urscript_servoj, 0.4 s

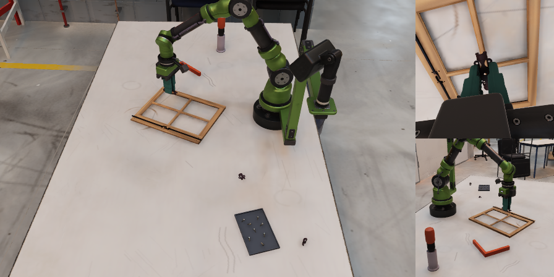R joints -5 26 -13 101 -11 64 -1, 422 -33 106, -1 0 -100, -44 -90 0, 14. Camera 219 1229 1043, 3 -72 -69, -100 -4 -1
servoj([-0.0951, 0.4495, -0.2190, 1.7601, -0.1857, 1.1155, -0.0135])
rq_move(217)

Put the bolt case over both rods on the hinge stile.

servoj([-0.2770, 0.5113, -0.1764, 1.7221, -0.1843, 1.0779, 0.2148])
rq_move(227)
